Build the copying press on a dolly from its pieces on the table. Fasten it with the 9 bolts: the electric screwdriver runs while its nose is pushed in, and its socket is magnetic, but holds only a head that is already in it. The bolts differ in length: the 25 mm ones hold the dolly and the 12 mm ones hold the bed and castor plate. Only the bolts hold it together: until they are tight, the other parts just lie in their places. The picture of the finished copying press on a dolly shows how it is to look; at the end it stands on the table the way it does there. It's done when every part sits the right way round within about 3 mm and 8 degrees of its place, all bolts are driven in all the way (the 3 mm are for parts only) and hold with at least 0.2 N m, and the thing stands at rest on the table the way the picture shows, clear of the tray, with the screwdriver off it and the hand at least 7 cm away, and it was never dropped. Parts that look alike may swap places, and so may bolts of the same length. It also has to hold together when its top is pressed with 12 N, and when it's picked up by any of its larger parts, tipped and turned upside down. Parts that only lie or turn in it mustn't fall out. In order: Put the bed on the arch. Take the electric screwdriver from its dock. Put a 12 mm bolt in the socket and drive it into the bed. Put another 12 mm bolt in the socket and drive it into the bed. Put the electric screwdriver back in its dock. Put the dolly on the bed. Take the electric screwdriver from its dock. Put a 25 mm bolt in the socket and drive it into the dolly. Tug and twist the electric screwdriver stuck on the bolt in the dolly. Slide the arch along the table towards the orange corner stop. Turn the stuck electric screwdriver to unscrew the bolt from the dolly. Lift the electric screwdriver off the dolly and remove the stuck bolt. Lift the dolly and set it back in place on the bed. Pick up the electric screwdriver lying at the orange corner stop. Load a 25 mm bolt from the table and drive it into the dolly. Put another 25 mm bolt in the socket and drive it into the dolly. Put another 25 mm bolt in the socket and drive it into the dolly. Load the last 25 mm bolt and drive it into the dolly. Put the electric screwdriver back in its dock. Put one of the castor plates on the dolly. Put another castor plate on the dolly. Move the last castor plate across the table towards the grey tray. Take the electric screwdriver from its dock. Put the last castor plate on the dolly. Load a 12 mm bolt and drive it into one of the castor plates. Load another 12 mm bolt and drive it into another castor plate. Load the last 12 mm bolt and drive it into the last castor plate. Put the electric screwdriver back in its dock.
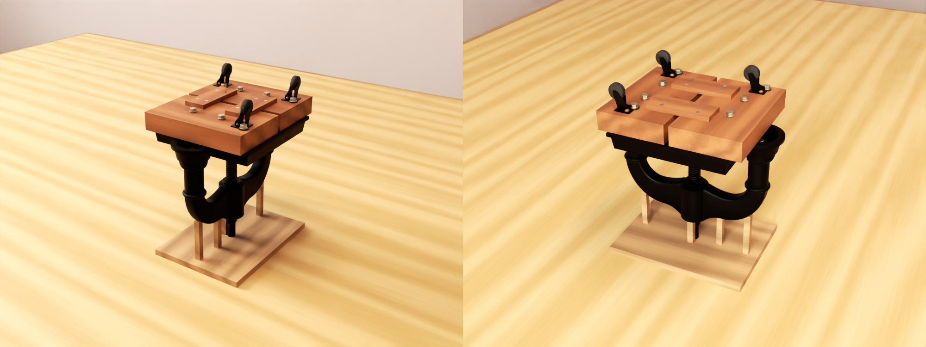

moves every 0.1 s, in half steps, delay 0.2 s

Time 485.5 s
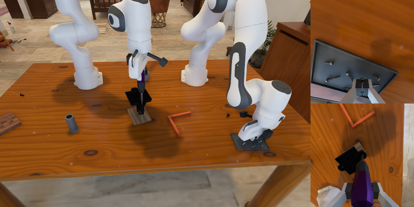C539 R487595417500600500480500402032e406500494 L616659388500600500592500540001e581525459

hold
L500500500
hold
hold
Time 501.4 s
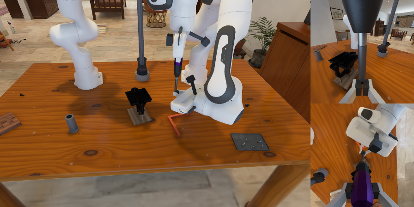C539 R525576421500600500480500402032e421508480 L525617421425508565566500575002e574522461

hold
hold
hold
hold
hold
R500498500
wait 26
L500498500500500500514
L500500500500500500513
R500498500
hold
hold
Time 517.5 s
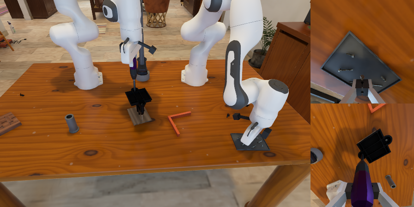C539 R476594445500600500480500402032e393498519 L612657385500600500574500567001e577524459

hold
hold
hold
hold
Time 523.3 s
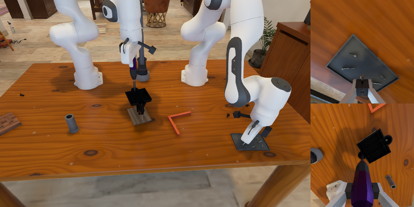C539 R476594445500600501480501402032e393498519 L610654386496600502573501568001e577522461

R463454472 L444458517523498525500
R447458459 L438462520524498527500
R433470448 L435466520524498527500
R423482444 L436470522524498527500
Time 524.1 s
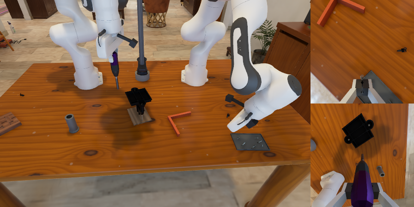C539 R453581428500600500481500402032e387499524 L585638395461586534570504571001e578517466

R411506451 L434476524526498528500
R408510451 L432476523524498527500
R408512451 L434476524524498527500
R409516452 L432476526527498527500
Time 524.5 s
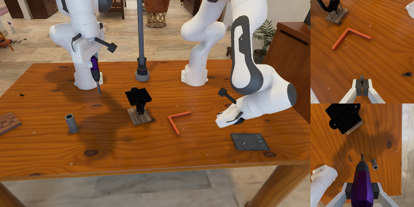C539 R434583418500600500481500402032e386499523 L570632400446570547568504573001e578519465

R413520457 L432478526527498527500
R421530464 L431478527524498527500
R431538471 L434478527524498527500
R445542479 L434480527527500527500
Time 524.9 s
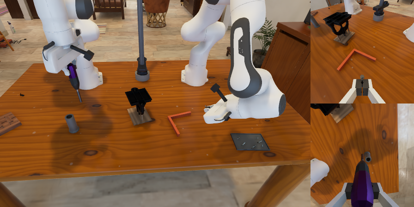C539 R417586409500600501481501402032e387499519 L557628405435552556567503574001e578521463

R460538486 L434482527527500527500
R476530493 L434480527526498525500
R490520499 L438480529524498524500
R499512501 L442482530521500524500
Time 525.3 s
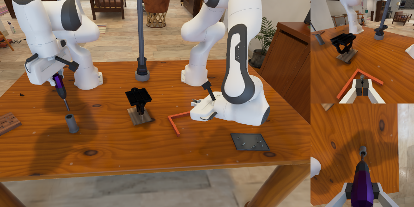C539 R404595404500600501480501402032e387498513 L543623411428528563566502575001e577524460

L451484530517500520500
L459484527513498513500
L468486521509498508500
L477492517
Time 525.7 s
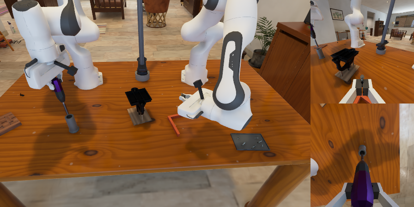C539 R403598404500600500480500402032e387498512 L530619418425504566566501575001e576526458

L486496511
hold
L497500503
hold
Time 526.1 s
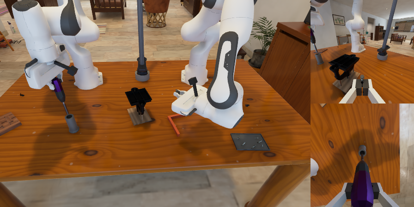C539 R403598404500600500480500402032e387498512 L525617421424500565565501576001e575524459

hold
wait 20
R499504499
R500514497
R500528500
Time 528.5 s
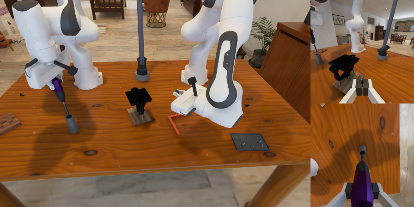C539 R403598404500600500480500402032e387498512 L525617422424500565565501576001e575524459

R501538501
R500548500
R500552497
R500554500
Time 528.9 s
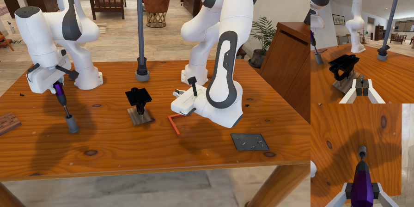C539 R403604404500600500480500402032e388498508 L525617422424501565565501576001e575524459

R500552500
R499544501
R499534501
R500522500
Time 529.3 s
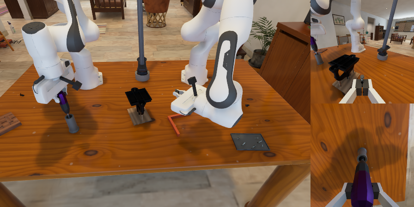C539 R403615404500600500480500402032e390498500 L525617422424501565565501576001e575524459

R500516500
R500508500
R500506500
R500504500
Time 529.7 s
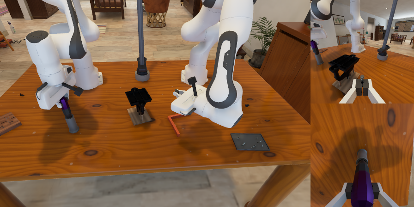C539 R403621404500600500480500402032e391498495 L525617422424500565565501576001e575524459

R499502499
R500500497
hold
R500500500
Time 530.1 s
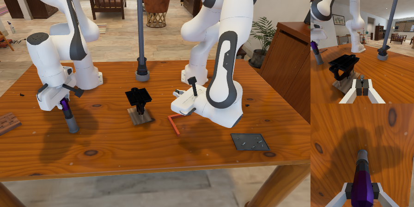C539 R403623404500600501480501402032e392499494 L525617422424500565565501576001e575524459

hold
hold
hold
hold
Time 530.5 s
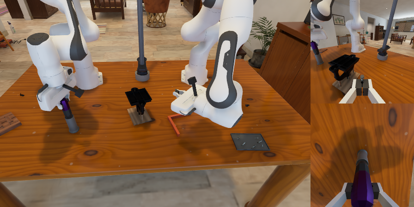C539 R403623404500600501480501402032e392499494 L525617422424500565565501576001e575524459

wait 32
R500502497500500500518
hold
hold
hold
R500502500
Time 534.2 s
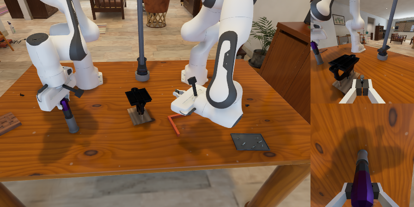C539 R403623404500600501480501402032e392499494 L525617422424500565565501576001e575524459

hold
hold
R500496500
R500490500
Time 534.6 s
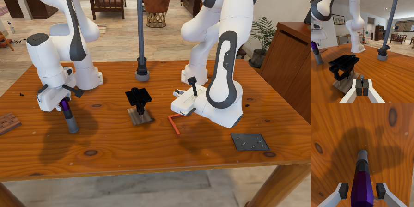C539 R403623404500600501480501402050e392499494 L525617422424500565565501576001e575524459

R499478499
R497466500
R490456501500502500500
R480450500500504500530
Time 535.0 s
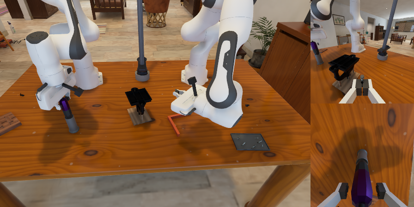C539 R403621404500600501480501402050e391498496 L525617422424500565565501576001e575524459

R462456502500506500500
R443470506500508500500
R427490509500510500500
R412506509500512500500
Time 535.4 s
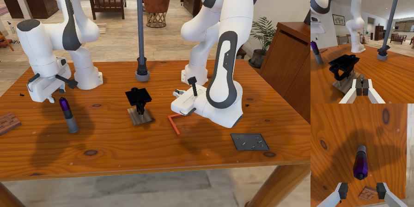C539 R398611404500600500478500402058e389498504 L525617422424500565565501576001e575524459

R404520509501514501500
R401528509501516501500
R402536510500516500500
R404540509499514501500
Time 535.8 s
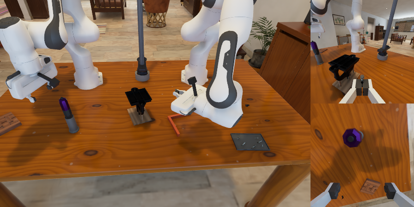C539 R380611406500600500470500405080e386498506 L525617422424500565565501576001e575524459

R407544509499514501500
R407544509499514501500
R407546509501514501500
R407546509501514501500
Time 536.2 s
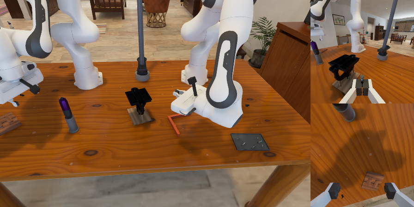C539 R360620408501600500459500409080e384498498 L525617422424501565565501576001e575524459

R410548509499514501500
R408550510499516501500
R412556509500514503500
R418562506500514503500
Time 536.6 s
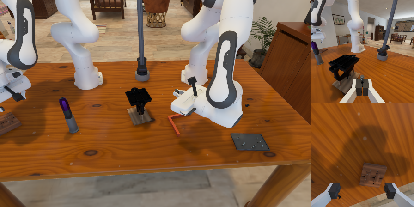C539 R337631410501600500449500414080e381502481 L525617422424501565565501576001e575524459

R428562505499514501500
R439562505499512501500
R455554503500508500500
R470546502500506500500
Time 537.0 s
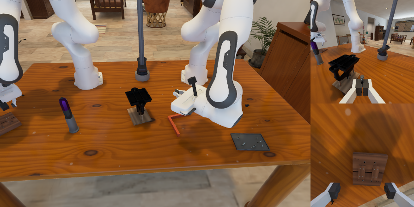C539 R322642412500600500441500419080e377508469 L525617422424501565565501576001e575524459

R483530500
R496518499500502503500
R500508497
R503504500500500500500
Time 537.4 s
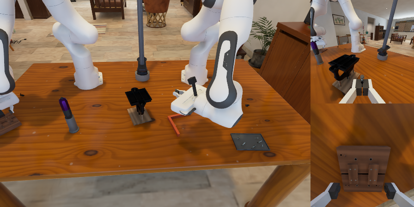C539 R314652412501600500437501422080e372515461 L525617422424501565565501576001e575524459

hold
hold
hold
hold
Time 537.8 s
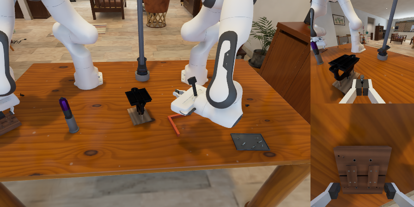C539 R314653412500600500437500423080e372515460 L525617422424500565565501576001e575524459

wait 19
R500502500
R500506500
R500512500
R500518497
R499520499
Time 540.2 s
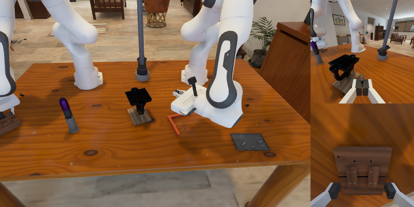C539 R314654412500600500437500422080e371516460 L525617422424500565565501576001e575524459

R500518500
R500512500
R500508500
hold
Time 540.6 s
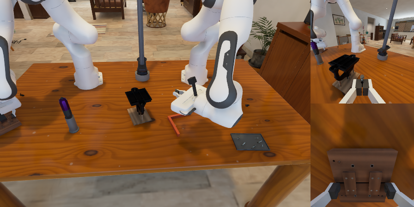C539 R315658412500600500437500422080e370518457 L525617422424500565565501576001e575524459

hold
hold
R500500500500500500491
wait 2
R500500500500500500491
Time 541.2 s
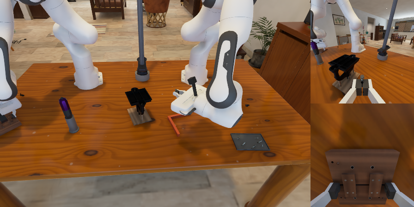C539 R314658412500600500437500422079e369519457 L525617422424500565565501576001e575524459

hold
R500500500500500500491
hold
hold
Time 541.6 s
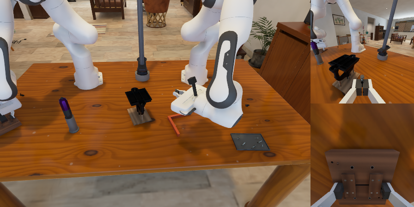C539 R314658412500600500437500422065e369519457 L525617422424500565565501576001e575524459

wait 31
R500498500
R500494500
R500486497
R500476497500498500500
R503462494500492500500
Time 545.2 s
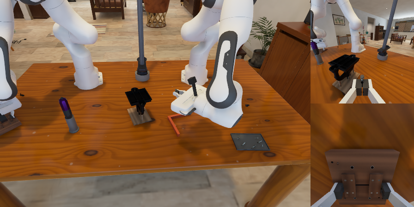C539 R314657412500600500437500422064e370518458 L525617422424500565565501576001e575524459

R506446491500488500500
R511434486500482500500
R517426486500474500500
R530422484500468500500
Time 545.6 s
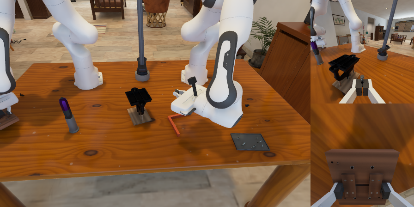C539 R315648410500600500442500418064e372514462 L525617422424500565565501576001e575524459

R541420484500466500500
R551424486501466499500
R558428487501464499500
R569434490501464499500
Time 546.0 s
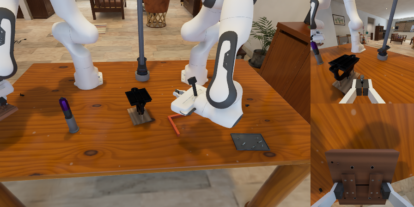C539 R324630407500600500467500406064e378504478 L525617422424500565565501576001e575524459

R576440491500464500500
R582446494500464500500
R583450498501464499500
R588456499501464499500
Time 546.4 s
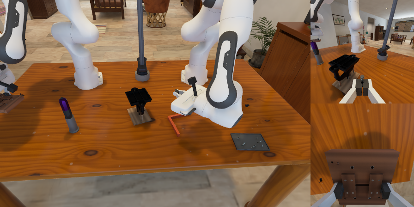C539 R340617405499600500494500400064e383499493 L525617422424500565565501576001e575524459

R591462499500464497500
R595468501500464500500
R595470501500464500500
R596474505501464499500
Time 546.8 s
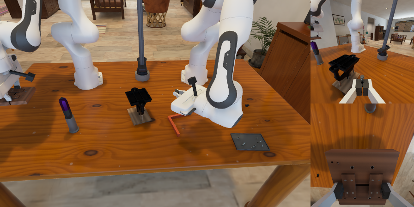C539 R359608405499600500521500402064e386498505 L525617422424500565565501576001e575524459

R596476508500464497500
R596480508501464499500
R595484507501464499500
R598488509501464499500
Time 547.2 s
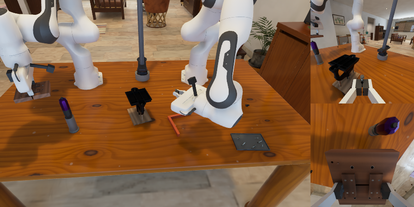C539 R377604406499600500544500410064e387498511 L525617422424500565565501576001e575524459

R600490509499464499500
R602492511499464499500
R598496512501464499500
R595500512501462499500
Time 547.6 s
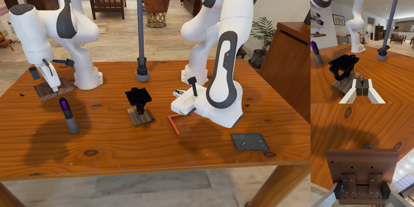C539 R401601409499600500569500428064e387498515 L525617422424500565565501576001e575524459

R595500512501462499500
R596498511501464499500
R596498514500464497500
R595504515500464497500
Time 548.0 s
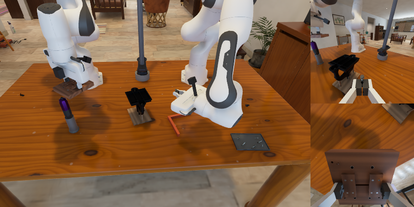C539 R421601411499600500587501450064e388498513 L525617422424500565565501576001e575524459

R595508515500464500500
R595512518500464500500
R595514521499464499500
R595516523500464497500
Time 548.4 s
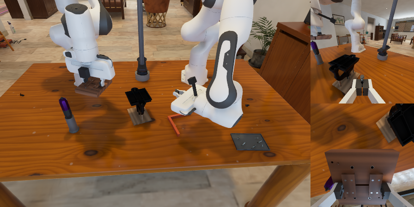C539 R439602414499600500596501472064e390498510 L525617422424501565565501576001e575524459

R593520525501464499500
R591524525500464500500
R586532526500464500500
R581538529500466497500
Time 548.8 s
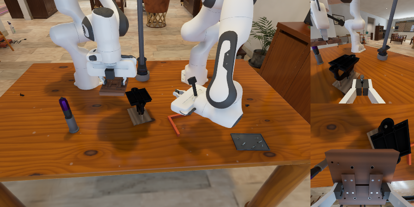C539 R462607420499600500600501503064e398498501 L525617422424501565565501576001e575524459

R570542535500466497500
R555544535499470499500
R541546529500476500500
R527542524500484500500
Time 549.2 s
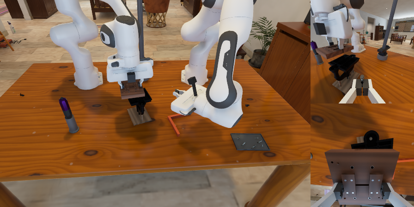C539 R476614426500600500597500526064e404499496 L525617422424501565565501576001e575524459

R514534517499490499500
R506522508499494499500
R500512503
R500504500
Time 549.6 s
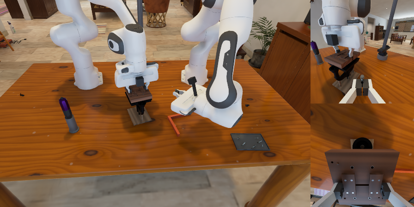C539 R481623431500600500593500537064e410501491 L525617422424500565565501576001e575524459

hold
hold
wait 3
R500500500
hold
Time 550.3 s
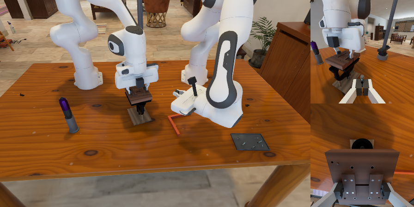C539 R481624431500600500593500537064e410501491 L525617422424500565565501576001e575524459

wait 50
R500500500
R500502500
R500504500
R500506500
hold
R500504500
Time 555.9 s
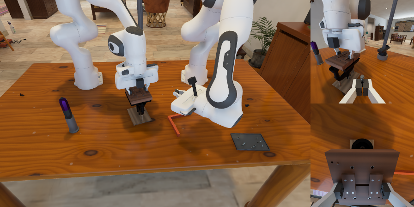C539 R481625431500600500593500537064e410501490 L525617422424500565565501576001e575524459

hold
R499502499
hold
hold
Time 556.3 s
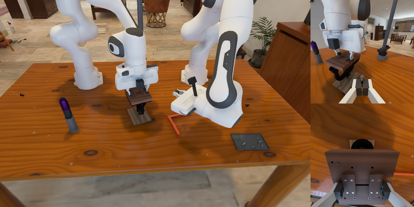C539 R481625431500600500593500537064e411502490 L525617422424500565565501576001e575524459

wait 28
R501498499
R503496500
R501498501
hold
R500502500
